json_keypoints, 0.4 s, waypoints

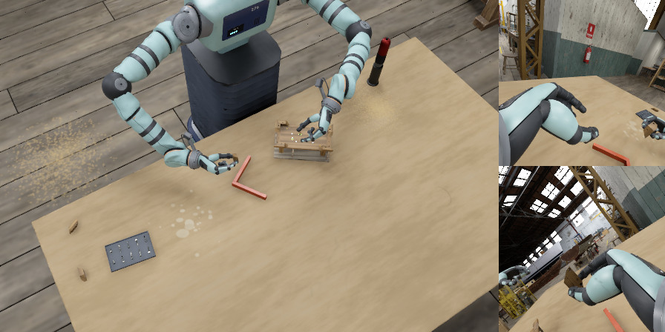R 525 -296 169, 23 97 -1, 97 -23 13, 4, tips 13 28 104, 14 52 105, 6 37 53. L 600 -87 247, -25 -82 -51, -95 32 -5, 18, tips 13 -18 105, 13 -60 105, 5 -36 63. Base. Camera 1254 -688 1492, -44 27 -86, 53 85 0
{"right": {"points": [497.2, -413.2, 170.7, 513.1, -293.7, 167.4, 536.6, -299.2, 170.6], "thumb": [13.5, 27.9, 104.1], "index": [13.7, 52.3, 105.1], "middle": [5.8, 37.4, 52.6]}, "left": {"points": [630.2, 11.9, 308.2, 582.4, -80.9, 246.2, 618.4, -92.9, 248.0], "thumb": [12.6, -17.8, 104.5], "index": [12.8, -60.4, 105.5], "middle": [5.5, -36.3, 62.5]}, "base": [0.0, 0.0, 0.000]}

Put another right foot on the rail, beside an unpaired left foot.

{"right": {"points": [542.8, -271.4, 159.0, 565.0, -159.5, 197.5, 584.0, -165.6, 199.0], "thumb": [13.9, 36.2, 101.9], "index": [14.8, 43.5, 102.5]}, "left": {"points": [630.7, 11.8, 308.1, 583.3, -81.1, 246.1, 618.3, -92.8, 247.8], "thumb": [13.2, -17.8, 104.5], "index": [12.7, -59.6, 105.4], "middle": [4.7, -36.4, 62.8]}}
